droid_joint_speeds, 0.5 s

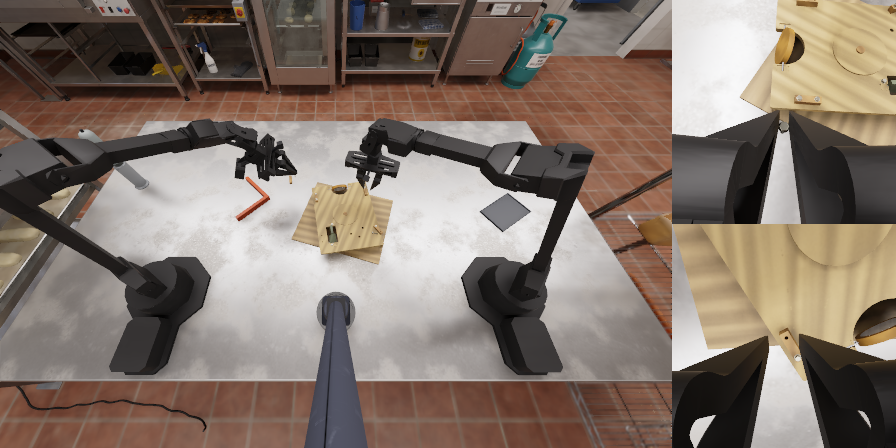R joints 50 27 76 0 77 -112, 368 -101 858, 0 0 -100, 30 95 0, 20. L joints 34 8 106 42 45 -72, 387 132 899, 9 -64 -77, -99 -16 1, 6. Head 0 60. Camera -93 0 1412, 50 0 -87, 0 -100 0

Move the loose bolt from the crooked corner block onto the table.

[0.05, -0.04, 0.06, 0.00, -0.02, 0.73, 0.71, 0.00, 0.00, 0.00, 0.00, 0.00, 0.00, 1.00, 0.00, 0.00]
